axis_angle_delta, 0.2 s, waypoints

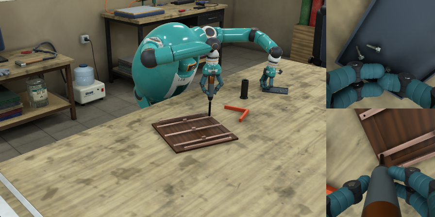R 500 -217 150, 1 0 -100, -67 -74 -1, 20, tips 0 -19 144, 12 17 145, -12 18 145. L 476 339 3, -11 -13 -98, 87 -50 -3, 0, tips 0 5 128, 12 -4 129, -12 -4 129. Base. Camera 1552 -1543 813, -66 63 -41, 69 72 -1

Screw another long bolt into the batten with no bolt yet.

right position: 0.0 0.0 -0.6; rotation: -0.53 0.85 -0.09 0.2; gripper: 0.5; thumb: 0.0 2.1 -0.9; index: 0.0 -1.3 -0.5; middle: 0.0 -1.6 -0.5
left position: 0.0 -0.1 0.4; rotation: -0.25 0.94 -0.22 0.2; thumb: 0.0 -0.1 -0.1; index: 0.0 0.0 0.0; middle: 0.0 0.0 0.0
base: 0.0 0.0 0.0
